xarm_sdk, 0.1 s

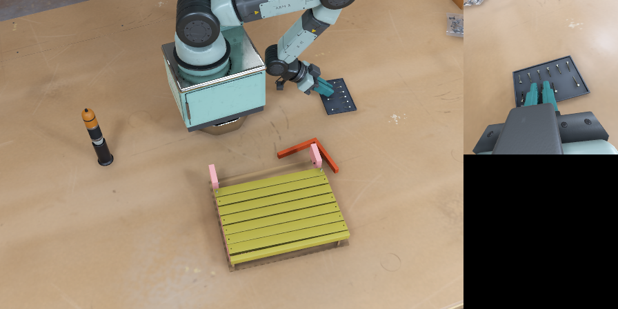R 57 360 21, 21 74 -64, 96 -28 0, 12. Camera 1105 -281 1219, -60 17 -78, 33 94 -5
arm.set_servo_cartesian([57.2, 359.5, 21.4, -180.0, -50.1, 73.7])
arm.set_gripper_position(111)

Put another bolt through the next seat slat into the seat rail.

arm.set_gripper_position(84)
